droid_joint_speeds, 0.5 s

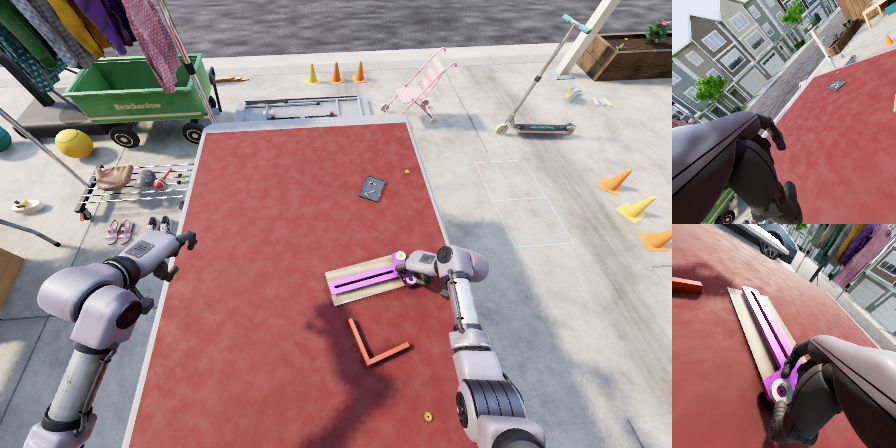R joints 24 7 63 40 -71 -63, 552 -241 780, -4 2 -100, 58 81 -1, 17, tips 16 23 108, 23 69 110, 5 42 70, -11 40 63, -27 39 55. L joints 0 38 122 38 -63 -1, 509 361 1027, 26 0 -97, -91 34 -24, 26, tips 15 -18 108, 23 -75 110, 5 -43 74, -11 -40 66, -27 -37 60. Torso joints 528. Base. Head 0 58. Camera 229 0 1627, 53 0 -85, 0 -100 0

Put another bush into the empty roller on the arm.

[0.00, 0.00, -0.02, 0.00, 0.01, -0.01, 0.76, 0.000, -0.008, 0.000, 0.003, 0.009, 0.000, 0.000, 0.001, 0.004, 0.000, 0.001, 0.002, 0.000, -0.001, 0.003, 0.00, 0.00, 0.00, 0.00, 0.00, 0.00, 0.72, 0.000, 0.000, 0.000, 0.000, 0.000, 0.000, 0.000, 0.000, 0.000, 0.000, 0.000, 0.000, 0.000, 0.000, 0.000, 0.000, 0.000, 0.000, 0.000, 0.00, 0.00]
